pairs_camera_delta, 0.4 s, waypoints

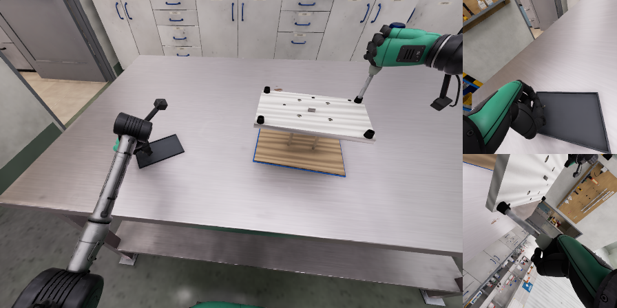R 367 -281 511, 4 -69 72, -98 9 15, 0, tips 35 64 103, 20 39 66, 5 37 66, -9 34 62, -22 33 58. L -279 -4 643, 10 53 84, 87 36 -33, 0, tips 18 -41 106, 19 -53 107, 7 -45 63, -10 -43 56, -22 -42 51. Base. Head 7 39. Camera 492, -2 -66 -75

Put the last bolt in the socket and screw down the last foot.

R: position x=+0 y=+3 z=+6 rotation rx=+0.6 ry=+0.1 rz=-0.2 thumb thumb_x=-1 thumb_y=+0 thumb_z=+0 index index_x=+0 index_y=+8 index_z=-9 middle middle_x=+0 middle_y=+9 middle_z=-5 ring ring_x=-1 ring_y=+9 ring_z=-5 little little_x=+1 little_y=+7 little_z=-10 | L: position x=+2 y=+0 z=+4 rotation rx=-0.2 ry=-12.3 rz=-12.8 thumb thumb_x=+1 thumb_y=-4 thumb_z=-2 index index_x=+1 index_y=+4 index_z=-3 middle middle_x=+0 middle_y=+0 middle_z=+1 ring ring_x=+0 ring_y=+0 ring_z=+0 little little_x=+0 little_y=+0 little_z=+0 | base forward=+0 left=+0 turn_left=+0.0
